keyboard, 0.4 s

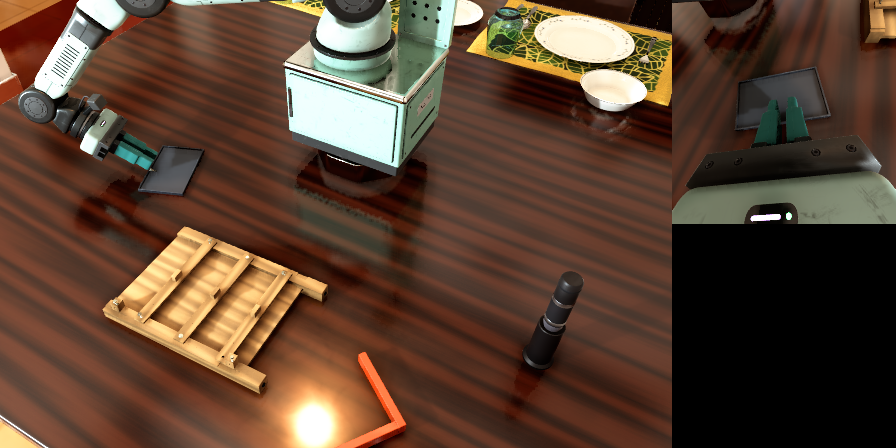R -394 777 959, 82 56 -13, -15 0 -99, 13. Camera 813, 0 71 70, 100 0 0

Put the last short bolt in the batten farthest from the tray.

> f2 z3
